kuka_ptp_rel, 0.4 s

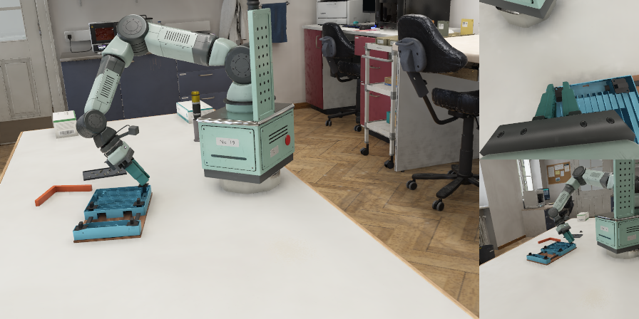R joints -13 70 43 100 -36 65 42, 239 232 826, -50 -32 -81, -54 84 0, 17. Camera -783 1411 1347, 48 -83 -30, -87 -48 -6

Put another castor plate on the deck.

PTP_REL {A1 -0.39, A2 0.83, A3 -0.56, A4 -0.51, A5 -0.31, A6 -0.51, A7 -0.10}
GRIP(8.6)
